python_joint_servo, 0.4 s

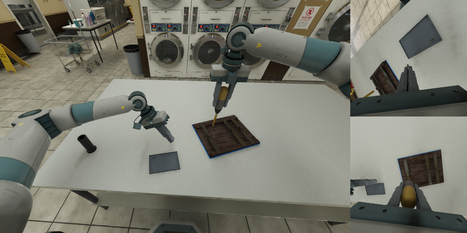R joints 100 36 -87 101 -80 98 67, 598 -170 258, -1 0 -100, 0 -100 0, 35. L joints 70 39 -79 111 -88 66 -125, 528 46 72, -10 -52 -85, 17 83 -53, 2. Torso joints 646. Base. Camera 139 4 615, 72 4 -70, 5 -100 0
right.servo_j([1.751, 0.620, -1.510, 1.764, -1.392, 1.706, 1.165])
right.gripper.move(0.035)
left.servo_j([1.218, 0.685, -1.388, 1.932, -1.536, 1.149, -2.182])
left.gripper.move(0.002)
torso.move(0.646)
base.move(0.000, 0.000, 0.000)

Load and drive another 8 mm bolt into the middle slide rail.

right.servo_j([1.788, 0.363, -1.489, 1.590, -1.364, 1.721, 1.254])
right.gripper.move(0.025)
left.servo_j([1.132, 0.736, -1.291, 1.783, -1.301, 1.065, -2.014])
left.gripper.move(0.000)
